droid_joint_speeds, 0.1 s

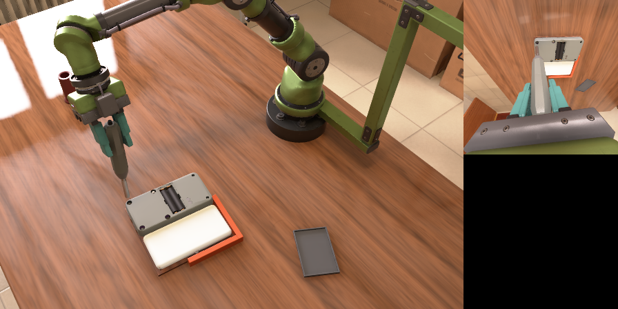R joints 11 35 4 62 -13 103 -134, 509 6 242, 1 36 -93, -100 -4 -3, 34. Camera 687 625 912, -39 -52 -76, -80 59 0

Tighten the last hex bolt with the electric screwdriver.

[-0.02, 0.06, -0.01, -0.07, -0.06, 0.05, -0.01, 0.75]
